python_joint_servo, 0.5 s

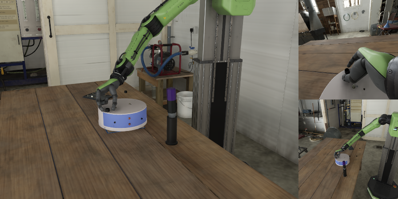R joints -13 51 51 -6 124, 372 -679 107, 65 6 -75, 12 -99 3, 17, tips 17 25 125, 15 69 125, 7 44 74, -10 40 66. Torso joints 839. Base. Camera 1520 -713 508, -94 17 -31, 18 98 -1
arm.servo_j([-0.224, 0.894, 0.899, -0.102, 2.164])
arm.gripper.move(0.017)
arm.move_thumb(0.017, 0.025, 0.125)
arm.move_index(0.015, 0.069, 0.125)
arm.move_middle(0.007, 0.044, 0.074)
arm.move_ring(-0.010, 0.040, 0.066)
torso.move(0.839)
base.move(0.000, 0.000, 0.000)

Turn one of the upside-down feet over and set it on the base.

arm.servo_j([-0.336, 0.969, 1.024, -0.159, 2.272])
arm.gripper.move(0.026)
arm.move_thumb(0.007, 0.016, 0.124)
